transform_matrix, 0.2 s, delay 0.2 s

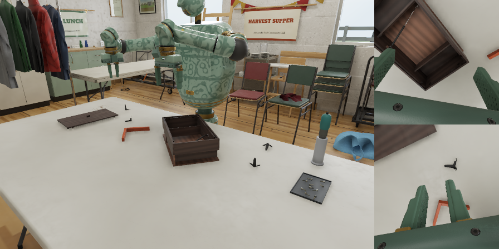R 469 -287 266, 0 0 -100, -96 29 0, 26. L 531 203 292, 0 0 -100, 0 -100 0, 110. Base. Camera 1269 940 515, -70 -61 -36, -65 76 -1
right matrix: -0.287 -0.958 -0.004 0.469 -0.958 0.287 -0.003 -0.287 0.004 0.003 -1.000 0.266; gripper: 0.026
left matrix: 1.000 0.005 0.001 0.531 0.005 -1.000 0.001 0.203 0.001 -0.001 -1.000 0.292; gripper: 0.110
base: 0.000 0.000 0.000

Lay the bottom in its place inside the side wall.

right matrix: -0.681 -0.732 -0.001 0.506 -0.732 0.681 -0.001 -0.339 0.002 -0.001 -1.000 0.203; gripper: 0.025
left matrix: 1.000 0.005 0.000 0.531 0.005 -1.000 0.002 0.203 0.000 -0.002 -1.000 0.292
